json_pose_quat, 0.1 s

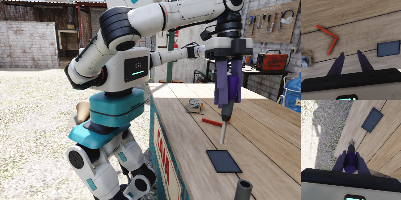R 558 -185 316, 18 -15 -97, 65 76 0, 36. L 483 236 162, 6 0 -100, 47 -88 3, 50. Base. Camera 592 -759 479, -42 85 -31, 89 45 3
{"right": {"position": [0.558, -0.185, 0.316], "rotation": [0.110, 0.345, 0.931, -0.040], "gripper": 0.036}, "left": {"position": [0.483, 0.236, 0.162], "rotation": [0.009, 0.969, 0.245, 0.027], "gripper": 0.050}, "base": [0.000, 0.000, 0.000]}

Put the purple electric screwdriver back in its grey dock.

{"right": {"position": [0.599, -0.212, 0.308], "rotation": [0.116, 0.344, 0.931, -0.040], "gripper": 0.026}, "left": {"position": [0.483, 0.237, 0.163]}}
